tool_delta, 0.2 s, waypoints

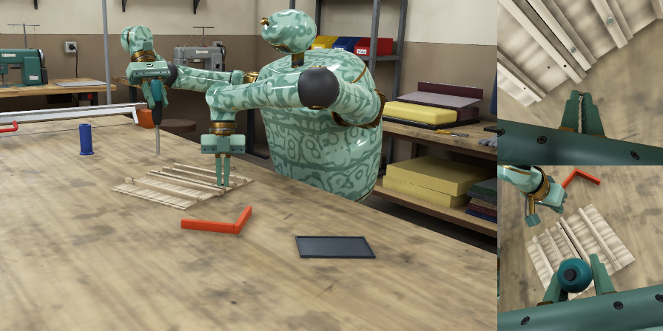R -247 213 1421, 35 80 -49, -82 0 -58, 29. L -59 390 1262, 1 98 -20, 100 1 9, 6. Base. Camera 439, 0 26 96, 100 -2 0

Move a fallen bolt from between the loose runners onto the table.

R500500499500500500472 L492525512499500500499 B500500500
